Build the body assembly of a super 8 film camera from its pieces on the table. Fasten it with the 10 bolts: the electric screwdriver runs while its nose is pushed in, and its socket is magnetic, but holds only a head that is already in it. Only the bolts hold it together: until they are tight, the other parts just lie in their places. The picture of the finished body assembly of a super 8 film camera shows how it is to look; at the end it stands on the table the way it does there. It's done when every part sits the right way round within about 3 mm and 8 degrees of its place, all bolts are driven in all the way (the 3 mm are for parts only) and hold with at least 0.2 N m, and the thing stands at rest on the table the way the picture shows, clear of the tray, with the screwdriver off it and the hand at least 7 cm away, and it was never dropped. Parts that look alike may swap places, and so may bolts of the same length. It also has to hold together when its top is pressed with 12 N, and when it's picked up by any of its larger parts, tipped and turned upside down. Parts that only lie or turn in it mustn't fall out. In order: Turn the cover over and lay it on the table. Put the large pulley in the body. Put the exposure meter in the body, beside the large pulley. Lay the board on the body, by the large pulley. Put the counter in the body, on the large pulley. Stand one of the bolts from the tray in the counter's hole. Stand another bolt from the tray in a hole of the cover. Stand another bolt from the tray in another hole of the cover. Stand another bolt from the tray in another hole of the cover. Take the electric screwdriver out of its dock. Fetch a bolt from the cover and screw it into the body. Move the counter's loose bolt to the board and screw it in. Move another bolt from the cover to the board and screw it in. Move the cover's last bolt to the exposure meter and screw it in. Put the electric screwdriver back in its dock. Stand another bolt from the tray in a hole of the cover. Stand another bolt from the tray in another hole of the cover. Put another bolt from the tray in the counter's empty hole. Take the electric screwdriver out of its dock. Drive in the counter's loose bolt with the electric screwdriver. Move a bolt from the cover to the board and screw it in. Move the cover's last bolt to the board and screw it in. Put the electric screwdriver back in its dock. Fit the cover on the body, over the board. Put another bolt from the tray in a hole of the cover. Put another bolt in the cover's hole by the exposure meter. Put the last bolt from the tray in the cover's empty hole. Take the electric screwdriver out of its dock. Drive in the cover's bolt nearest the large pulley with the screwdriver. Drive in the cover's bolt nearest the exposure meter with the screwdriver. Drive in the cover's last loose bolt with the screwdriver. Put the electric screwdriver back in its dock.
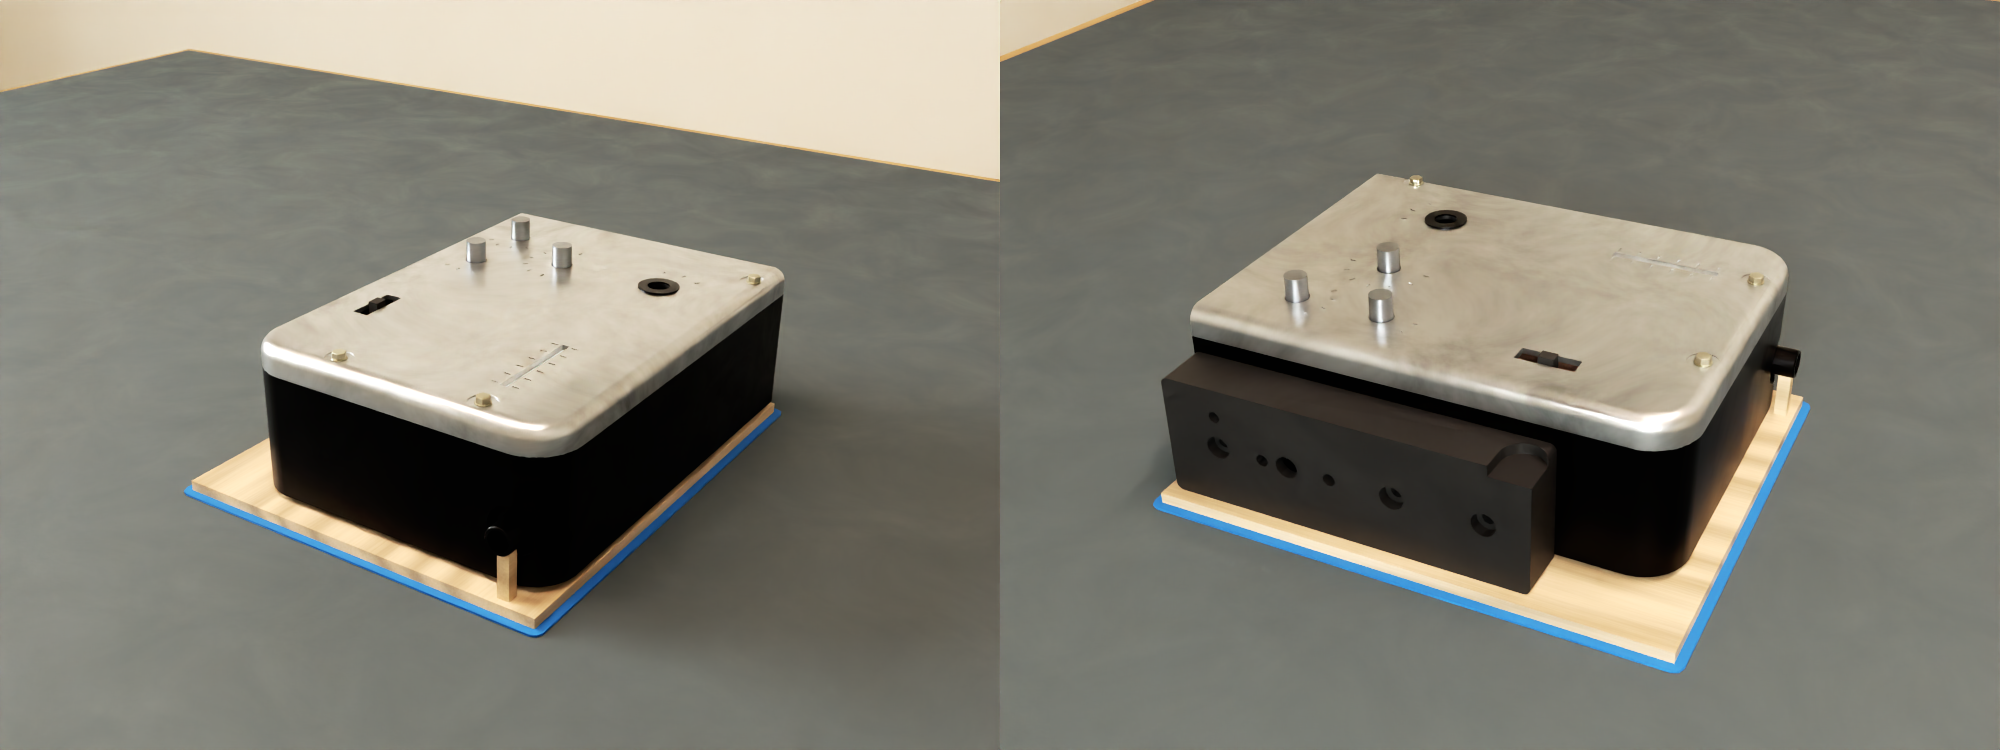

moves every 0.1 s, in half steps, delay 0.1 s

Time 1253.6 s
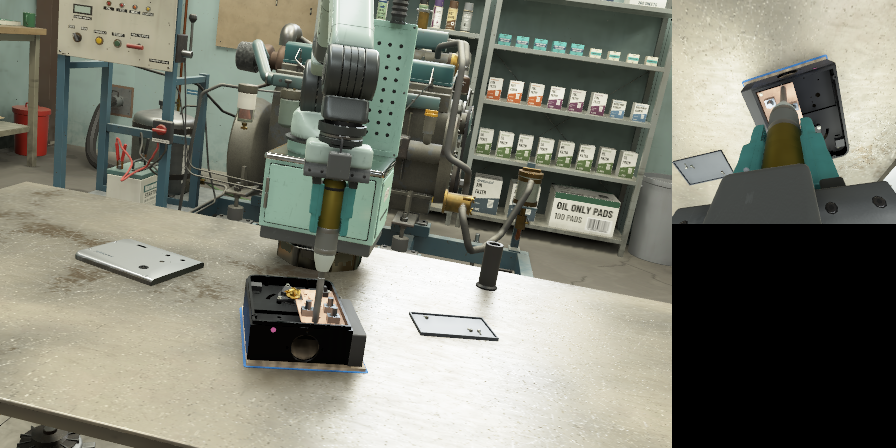C515 R509574503500600499400500497034e504470572

hold
R499508502
hold
hold
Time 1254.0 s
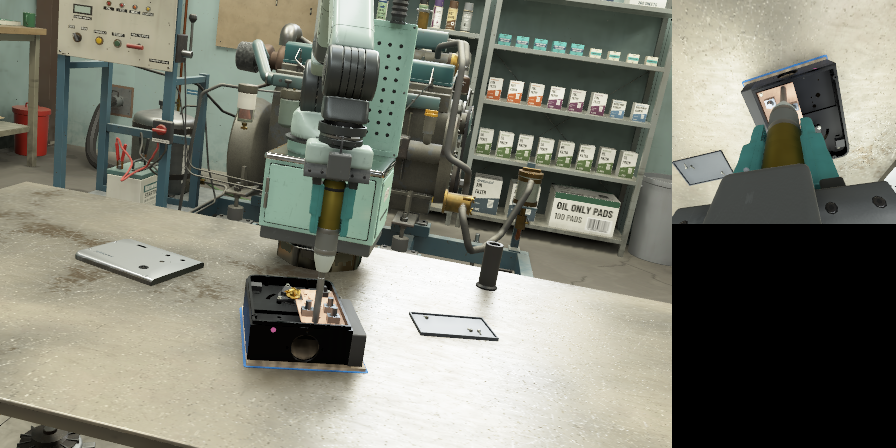C515 R509574503500600499400500497034e504470572

R501508503
hold
hold
hold
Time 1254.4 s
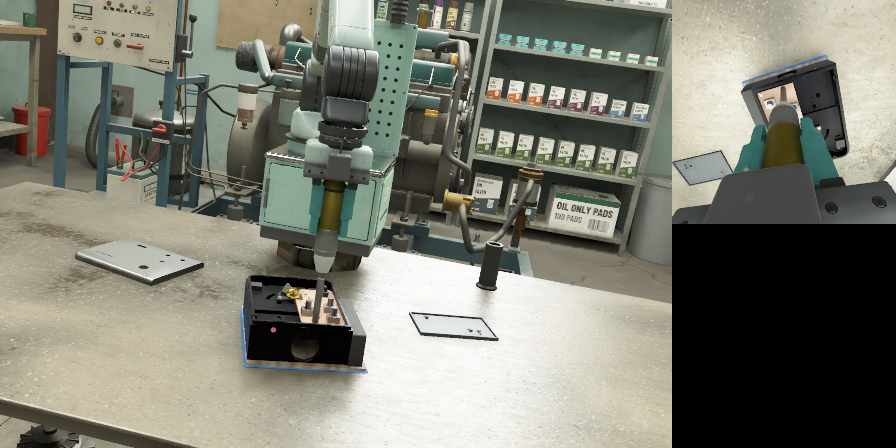C515 R509575503500600499400500497034e504471571

hold
R501510503
hold
hold
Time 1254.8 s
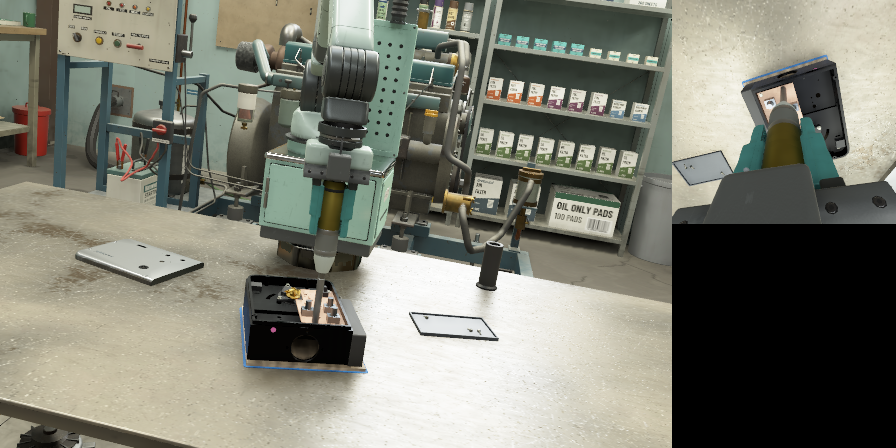C515 R509575503500600499400500497034e504471571

hold
R500510504
hold
R499508502
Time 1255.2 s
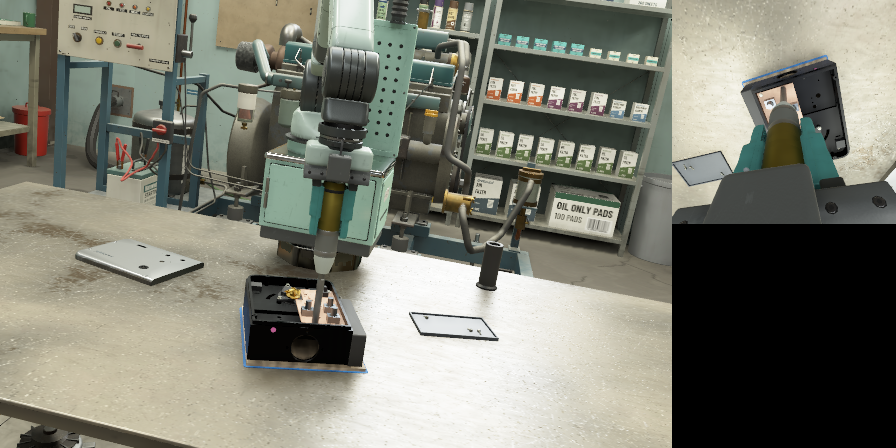C515 R509575503500600499400500497034e504471571

hold
R499510502
hold
R501510503
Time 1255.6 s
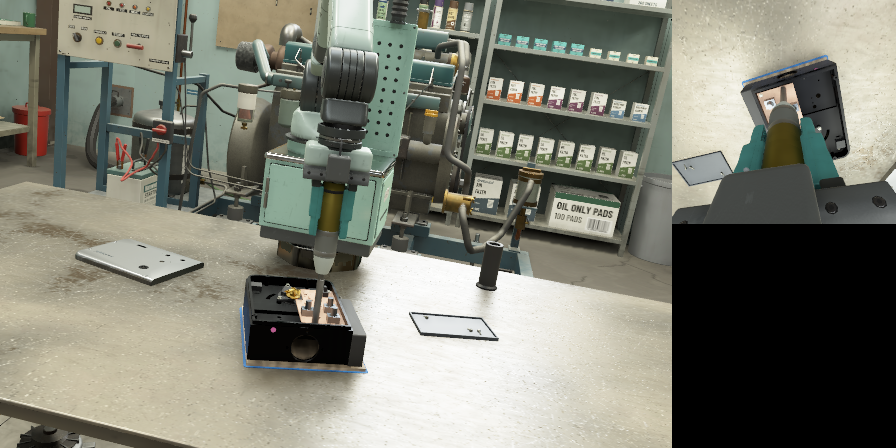C515 R509575503500600499400500497034e504471571

hold
R501510503
hold
hold
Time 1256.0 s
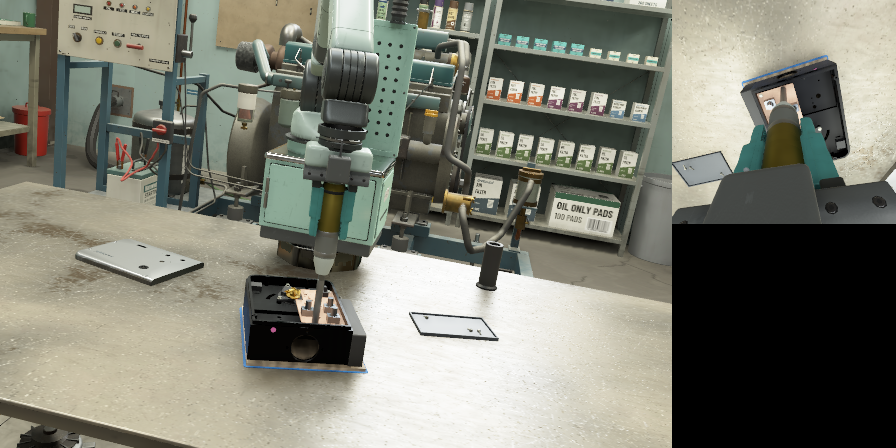C515 R509575503500600499400500497034e504471571

R498510504
hold
R500510504
R501510503
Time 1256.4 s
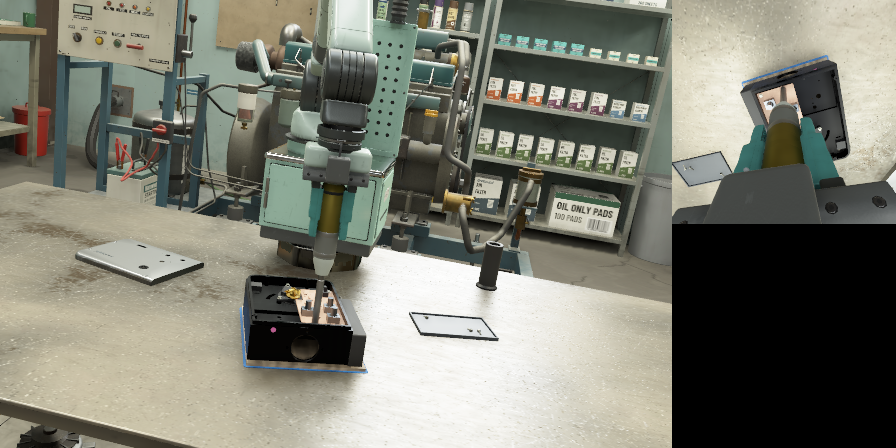C515 R509576503500600499400500497034e504471571

hold
hold
hold
hold
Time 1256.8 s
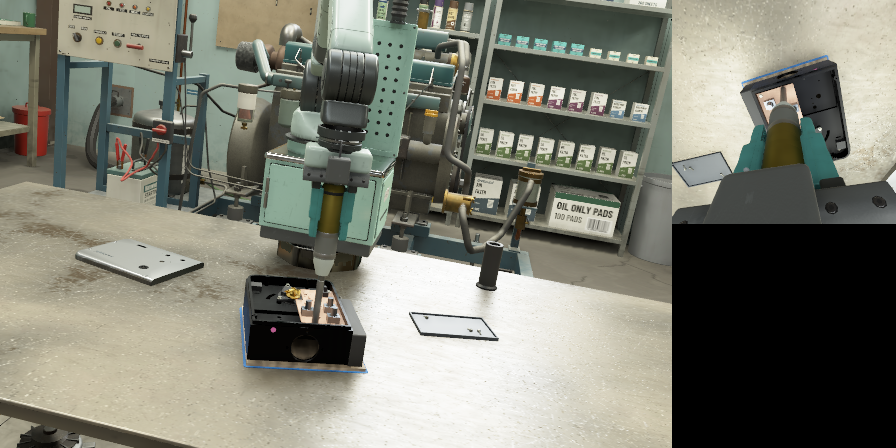C515 R509576503500600499400500497034e504471571

hold
hold
hold
hold
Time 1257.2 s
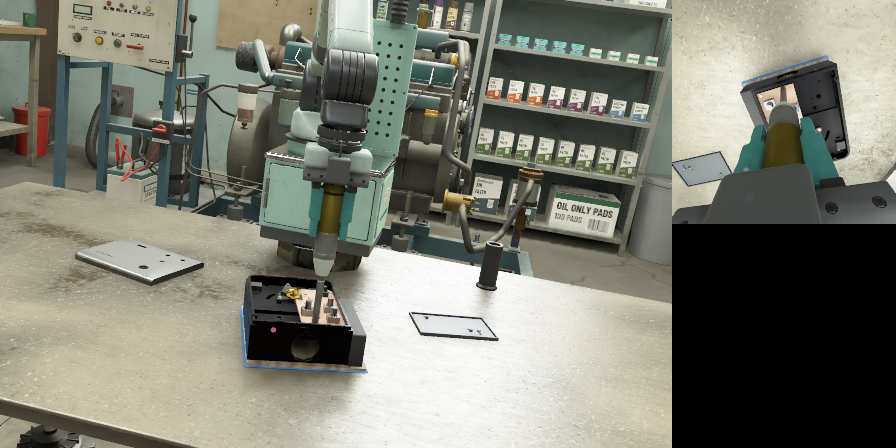C515 R509576503500600499400500496034e504471571

hold
hold
hold
hold
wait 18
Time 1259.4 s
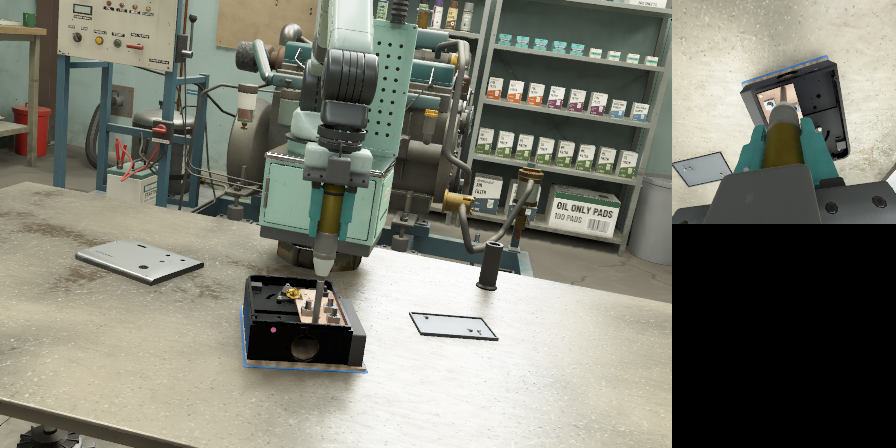C515 R509576503500600499400500497034e504471571

hold
hold
hold
hold
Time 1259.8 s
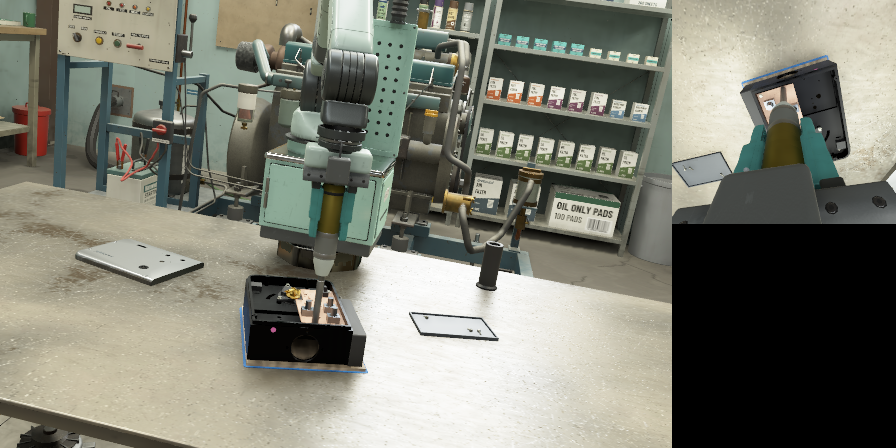C515 R509576503500600499400500497034e504471571

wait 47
R501506503
R501502503
R499498502
R500490500
R500478500
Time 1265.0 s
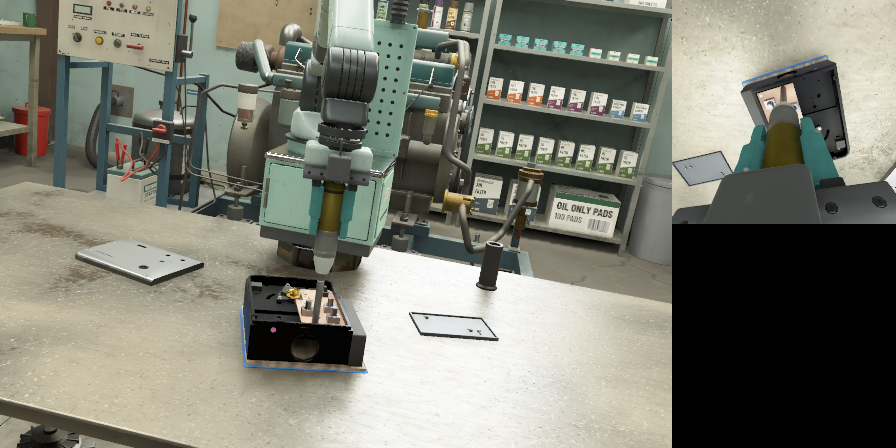C515 R509574503500600500400500497034e504471571

R504460502
R514450504502498501500
R530448506500494500500
R549454512500490500500
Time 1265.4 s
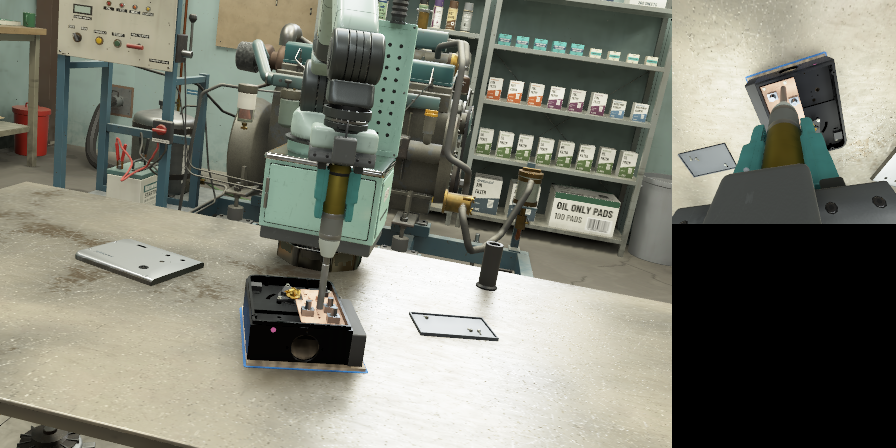C515 R514564504500600500400500494034e506467575

R565462521500484500500
R583472530500480500500
R593478537500478500500
R595484542500478500500
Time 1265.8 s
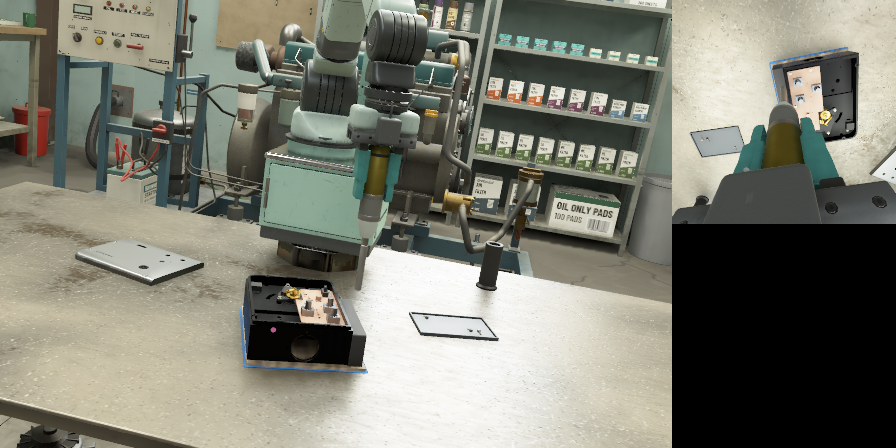C515 R532559511500600500402500479034e512463580

R596484545501476498500
R595486548501476498500
R593490552500476500500
R590492555500478500500
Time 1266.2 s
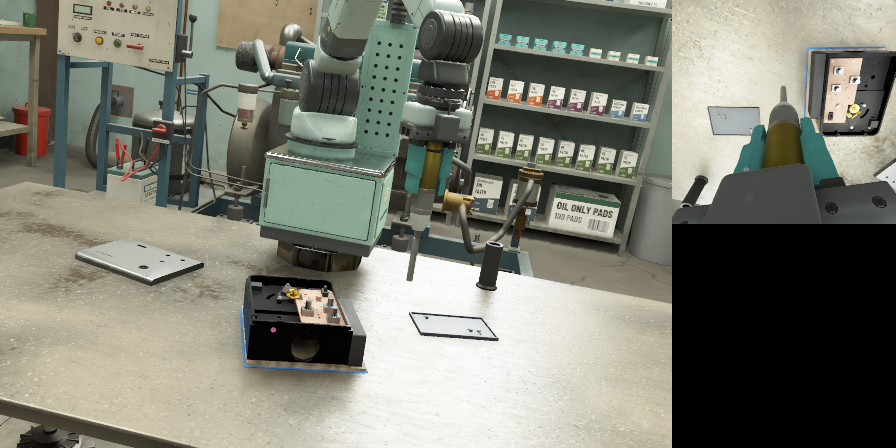C515 R549557520500600500407500464034e519459586

R590492559500476500500
R587496567500476500500
R581498571501476498500
R577498575501476498500
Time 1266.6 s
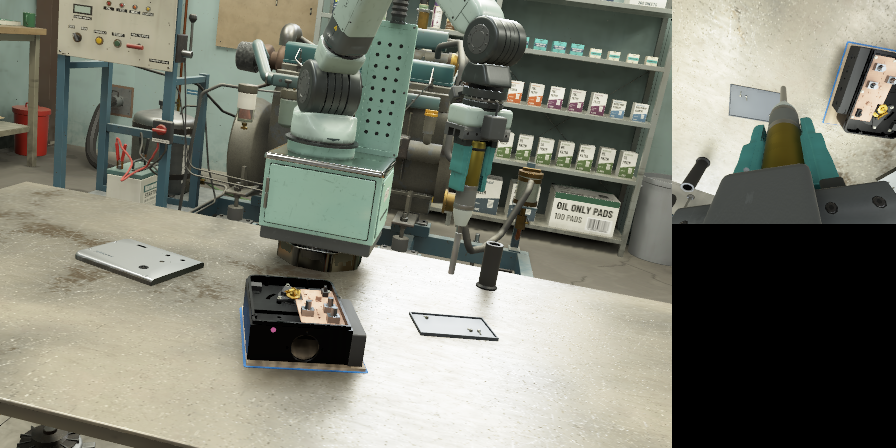C515 R568557535500600500415500448034e525457591

R574496578500476500500
R573494580500474500500
R567496578500474500500
R563496583502474501500
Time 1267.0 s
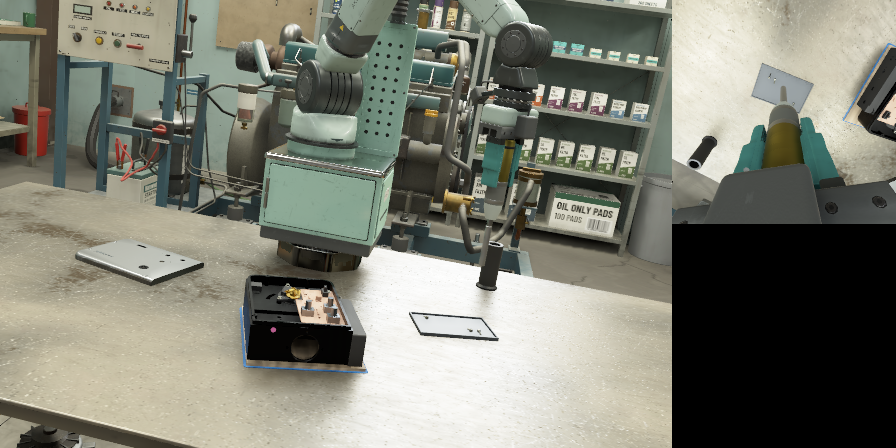C515 R583556552500600500426500433034e530455597

R557496587500476500500
R553496591500476500500
R551496597500474500500
R544498596502472501500
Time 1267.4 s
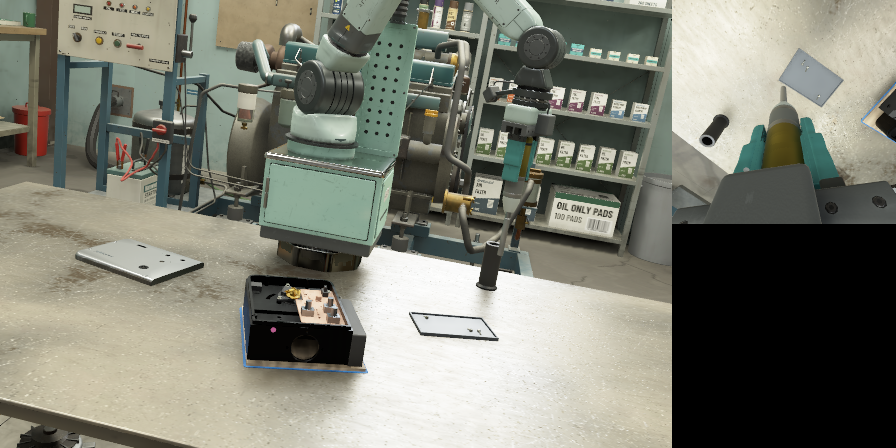C515 R595556572500600500440500420034e534453604

R539500594501474498500
R534500601501474498500
R530498606500472500500
R521498604500472500500
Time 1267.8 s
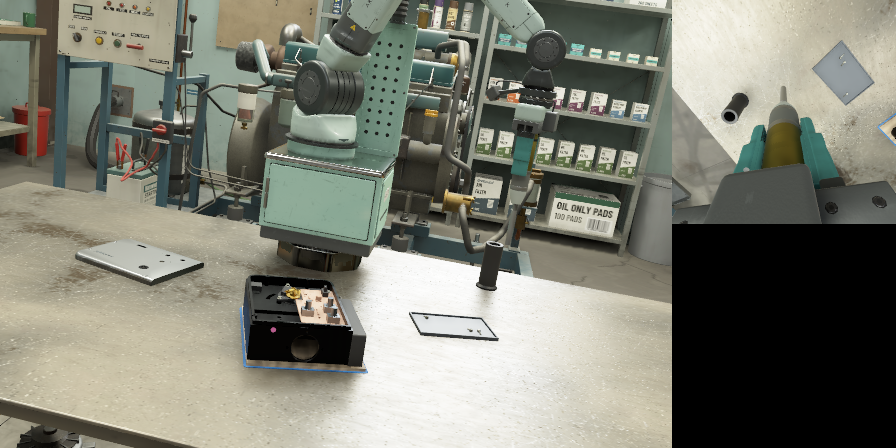C515 R603556594500600500458500409034e537452611

R515500604500472500500
R513502605502472501500
R508504594502476501500
R504512580500480500500
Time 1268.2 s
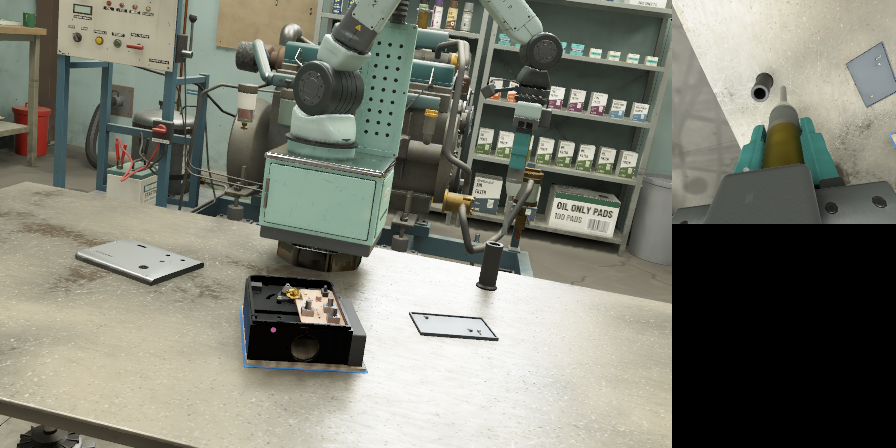C515 R605557615500600500476500403034e539451617

R501520559500484500500
R501524535500490500500
R500524515
R500520504
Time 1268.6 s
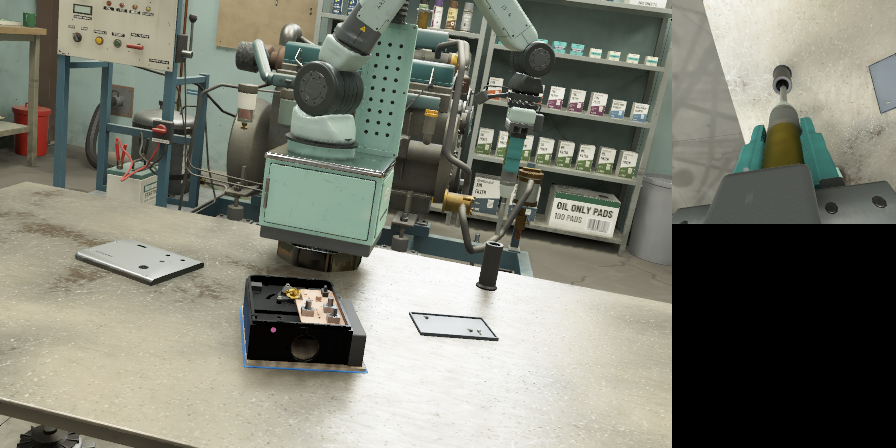C515 R605562624500600500484500401034e542452619

R500512500
hold
hold
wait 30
R500502500
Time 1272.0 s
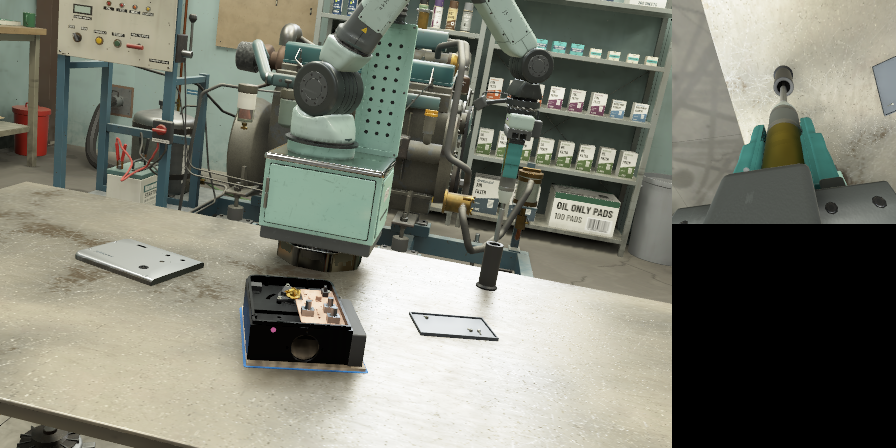C515 R605564624500600500484500401034e543452618

R500506500
R500514500500498500500
R500524500
R500536500
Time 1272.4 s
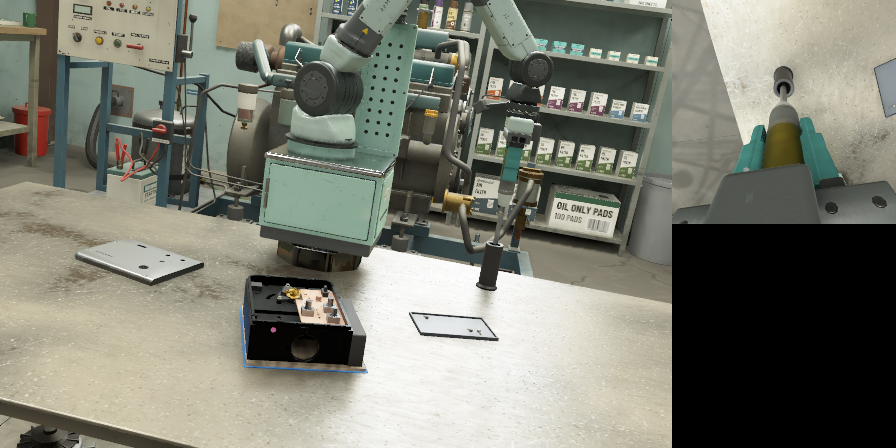C515 R605568624500600500485500401034e546454618

R500546500
R500552500
R500556500
R501550498
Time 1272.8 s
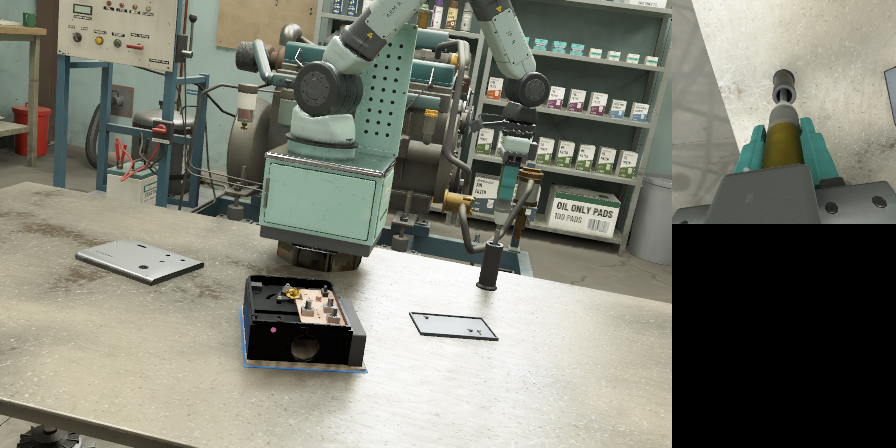C515 R605579624500600500485500401034e553458616

R500542500
R500526500
R500516500
R500506500
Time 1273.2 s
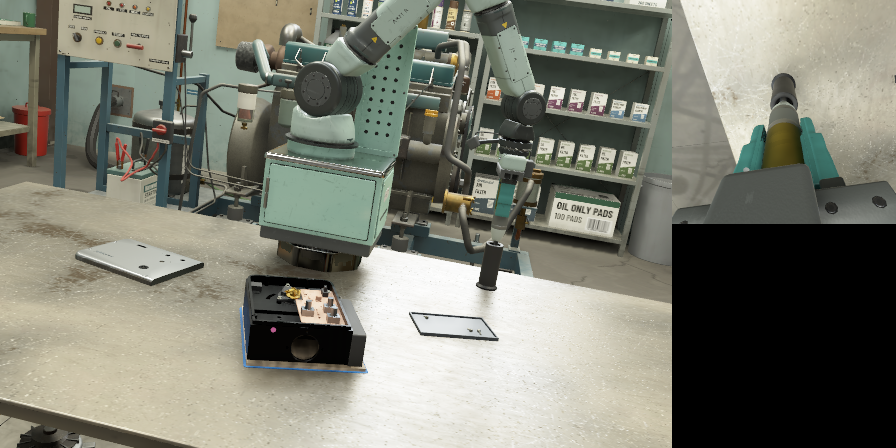C515 R605586624500600500485500401034e557462615

hold
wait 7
R500500500
R500504500
R498508499
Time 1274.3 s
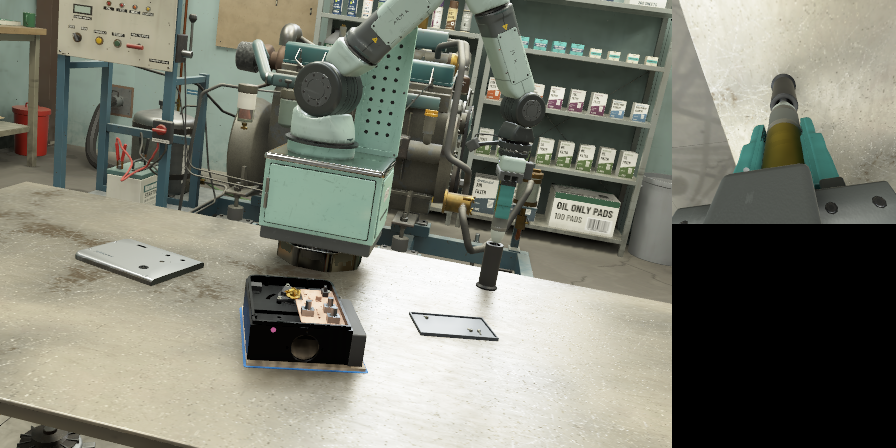C515 R605586624500600500485500401034e558462615

R498508499
R498508499
R500508500
R500508500
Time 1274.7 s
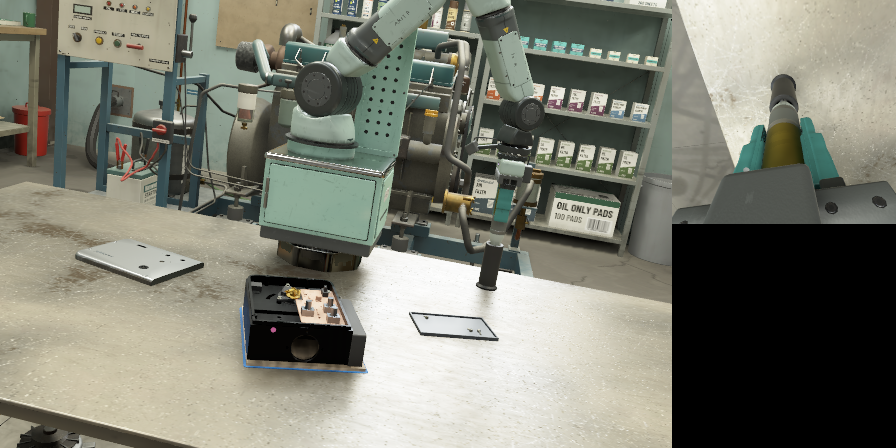C515 R605589624499600500485500401034e559463615

R500506500
R500504500
R500502500
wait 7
R500504500500500500515
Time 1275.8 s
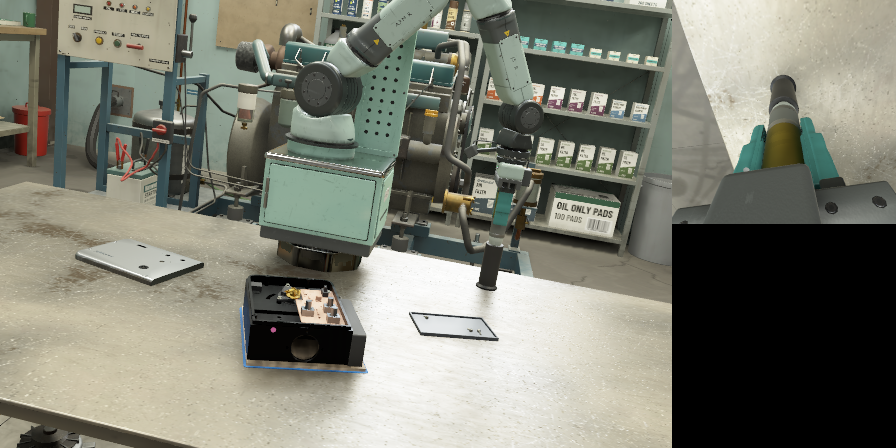C515 R605590624500600500485500401034e560464615

hold
hold
hold
hold
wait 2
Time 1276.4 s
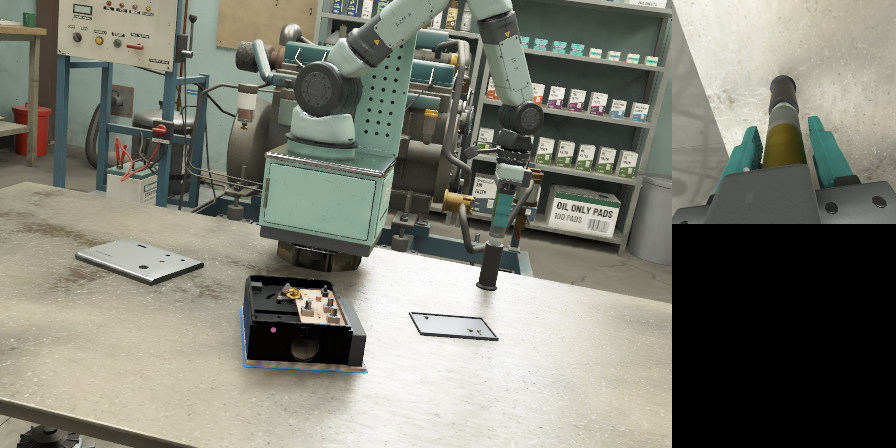C515 R605590624500600500485500401049e560464615

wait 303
R502492501
R503480499
R503460499
R500442500e461472495
R499426502
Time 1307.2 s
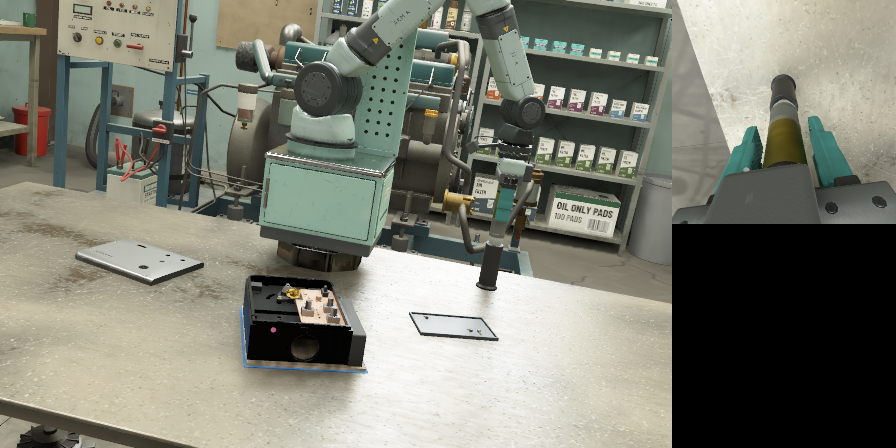C515 R606584624500600500485500401049e555460615

R499418497502502501500
R495426485502510501500
R491444470504518502500
R485470448506528502500
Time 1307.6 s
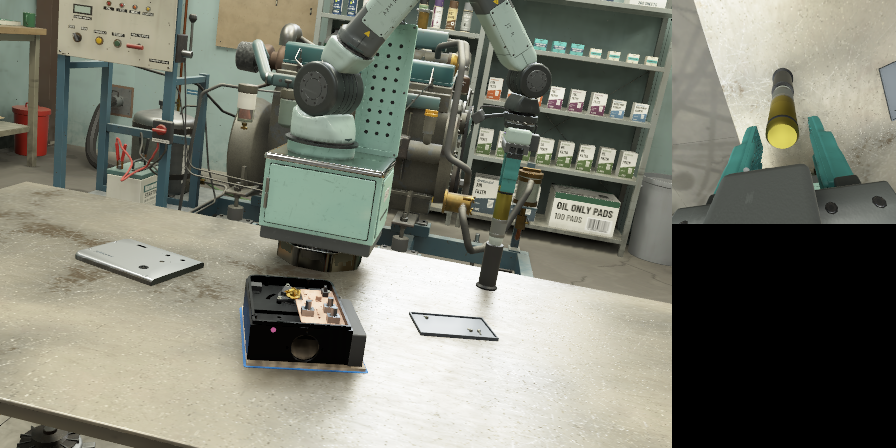C515 R604567621499600501478501402049e544454615

R478490428508538501500
R468508415510546502500
R461518406510552502500
R458522404510552502500
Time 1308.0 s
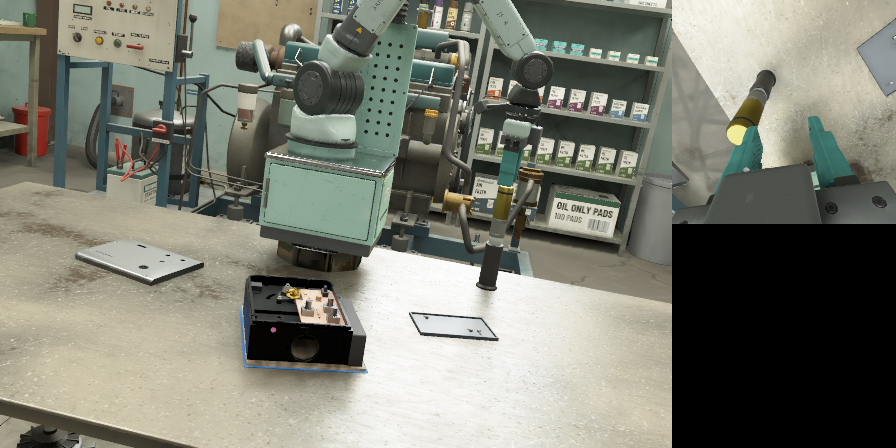C515 R599567606499600508452506413049e539454608

R453522405510554502504
R449522409511554500500
R444522412511554500497
R441520419511552500500
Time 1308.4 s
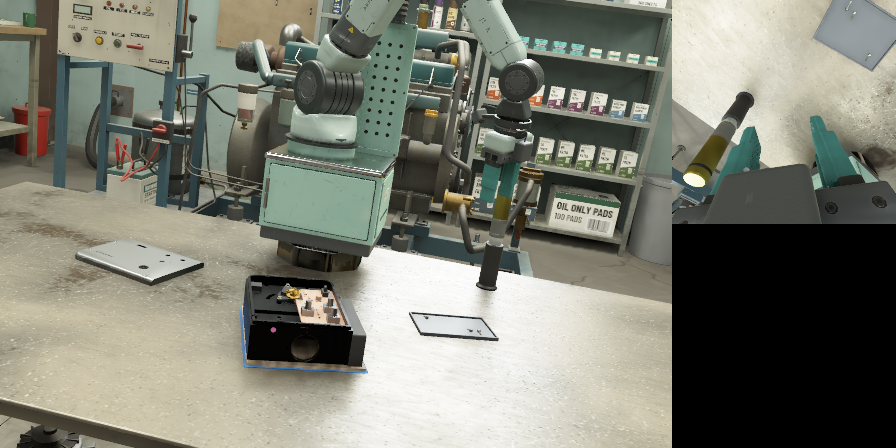C515 R589571586504599515421512440053e533456598

R435520421511554500500
R430520423512556498500
R428520429510554498500
R422522433510554498500
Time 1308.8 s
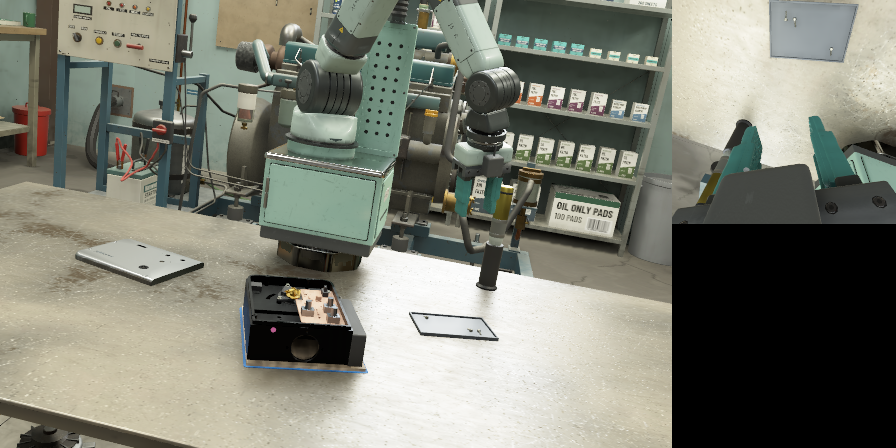C515 R575576569512597521404516477050e525458590

R419522440510552496504
R415522443509552495500
R412522441509556495500
R413520449509554495500
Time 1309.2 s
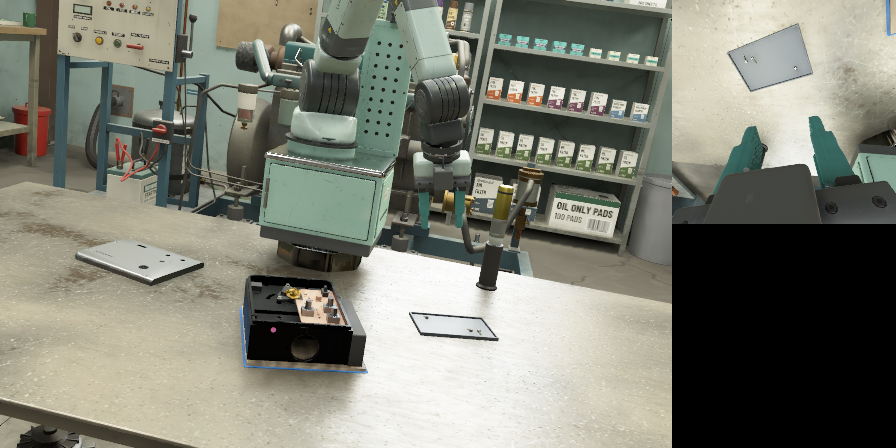C515 R557580555523595521404520518054e513460583

R407522453509554495500
R408522461509552495500
R406520465509554493500
R402520470508556492500
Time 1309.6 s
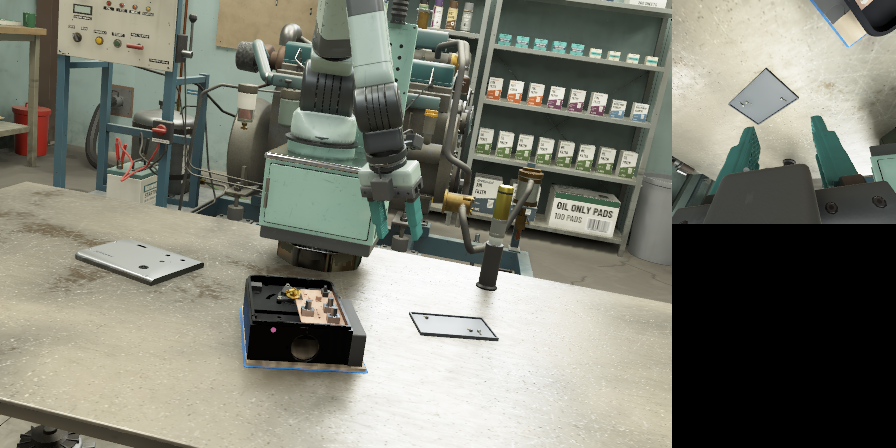C515 R537585545535593516420521556054e499463579

R400520474508554492500
R396520480508556492500
R397518487506554492500
R395516493506556492500
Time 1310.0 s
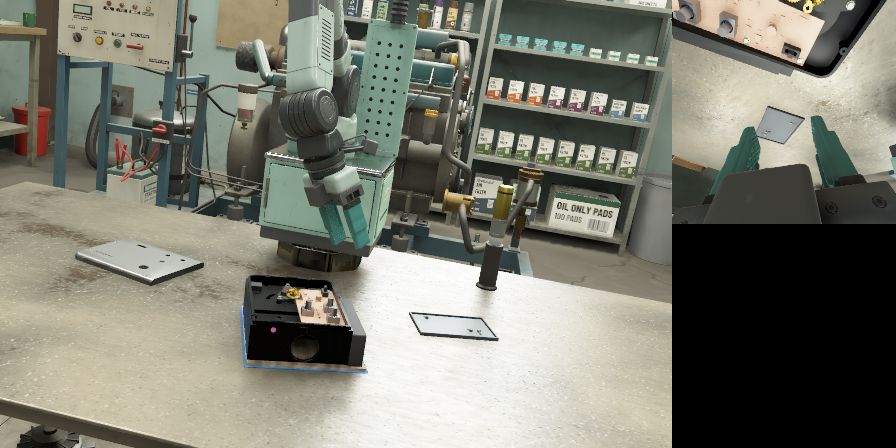C515 R513590540546589502456520587054e483466579

R398512496506556492500
R394510504506556490500
R390506510505556489504
R394504516502556490500
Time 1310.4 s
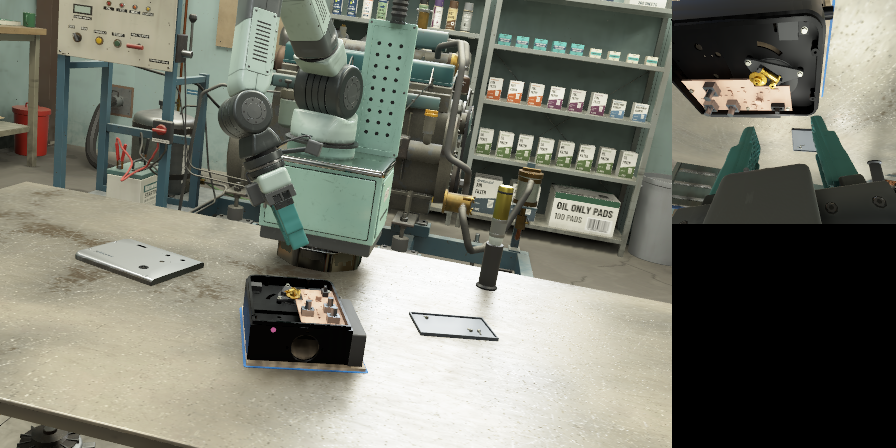C515 R493592540550586488491518598054e467468585

R395502523502556490497
R399500529503556488500
R401498535503556488500
R403498540502556490500
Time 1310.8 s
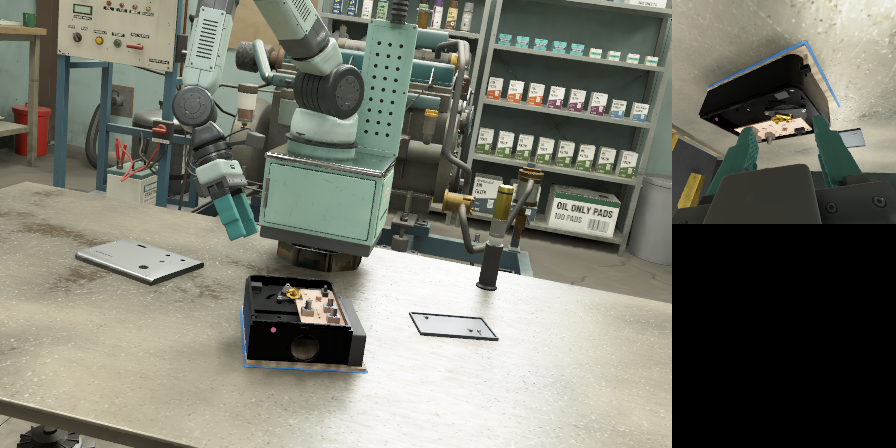C515 R470592545548582469534515593055e454469596

R404500544502556490500
R407504552500556489500
R406508560498558488500
R413514563498554488500
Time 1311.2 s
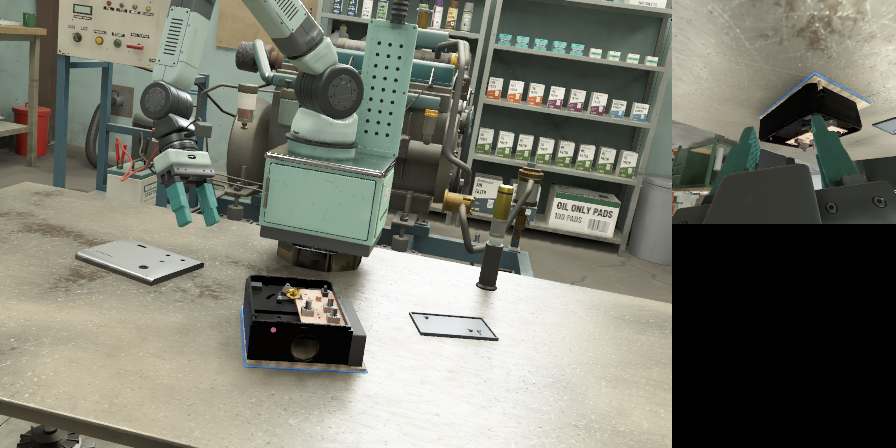C515 R447593557535579449574510566055e444470609

R417522563498554488500
R420528568498556490500
R426532573498556490500
R434534576498554490500
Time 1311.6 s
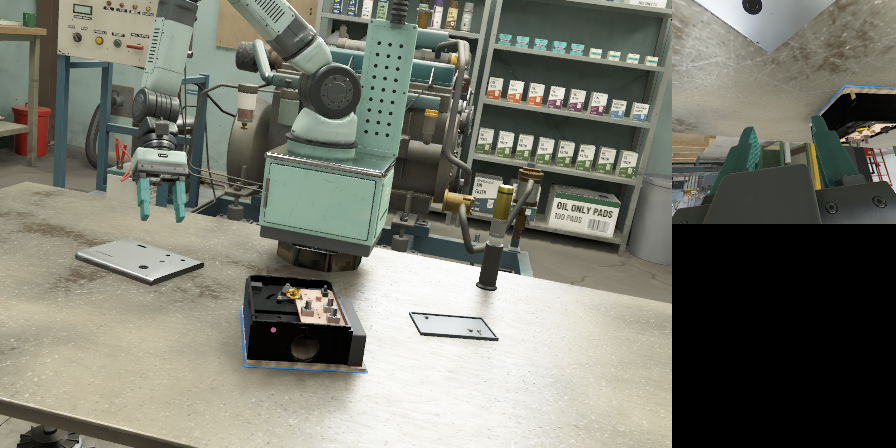C515 R430598572518575437595503531055e434475623

R434536581496554490500
R439540583495552491500
R444546587495552491500
R453548587495552491500
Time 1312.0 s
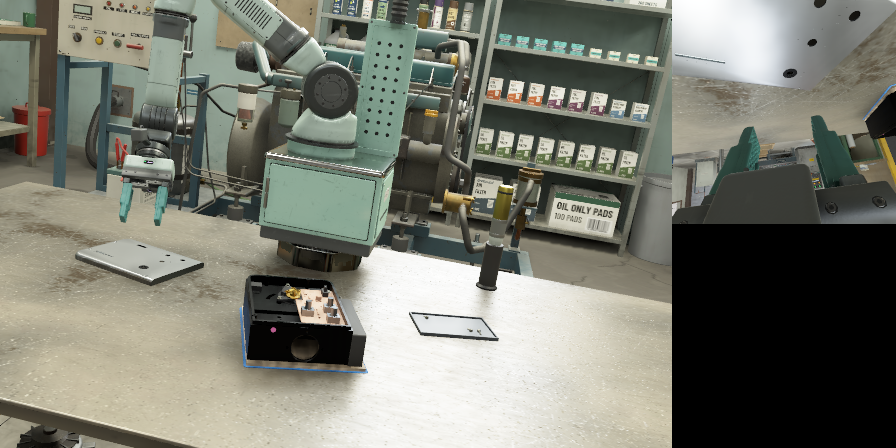C515 R418605587500573432600497497055e426483636

R457548588495552491500e473550569
R465544579494544493500
R471540570496538494500
R482528549497528497500
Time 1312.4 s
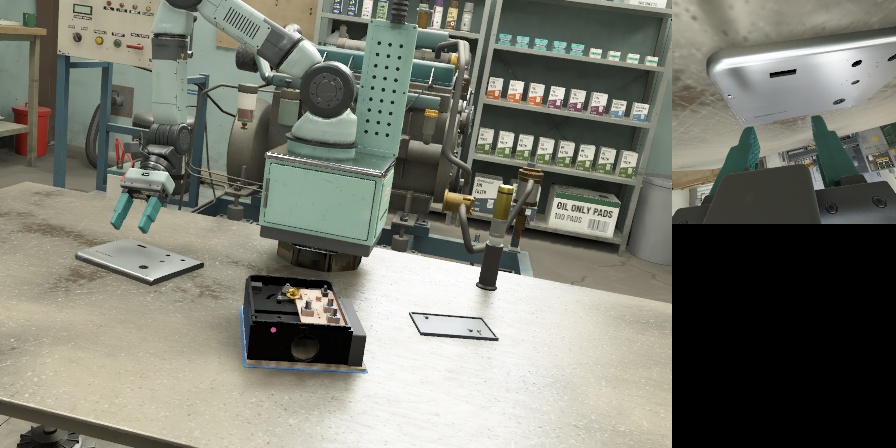C515 R409615605480571432592490463055e421493649

R490516530498518499500
R494508515500508500500
hold
hold
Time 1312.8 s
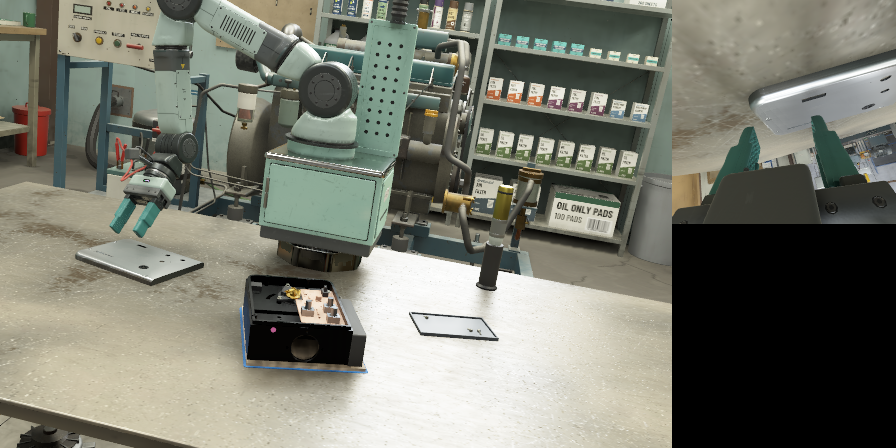C515 R407619611473570434587489452055e420496652

hold
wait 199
R500502500
R500504500
R500506500
